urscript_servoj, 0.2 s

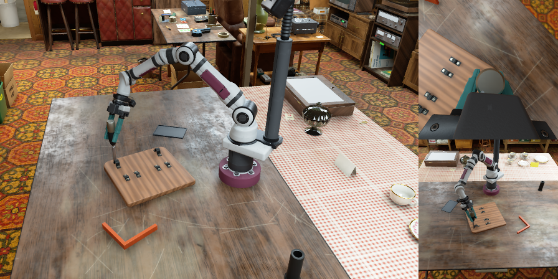R joints 76 43 81 20 63 -114, 239 -461 146, 50 0 -87, -1 -100 0, 32. Camera 1142 506 932, -74 -42 -52, -51 86 3
servoj([1.3211, 0.7530, 1.4122, 0.3470, 1.1015, -1.9907])
rq_move(154)

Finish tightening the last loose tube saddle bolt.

servoj([1.3218, 0.7570, 1.4118, 0.3505, 1.1017, -1.9932])
rq_move(255)
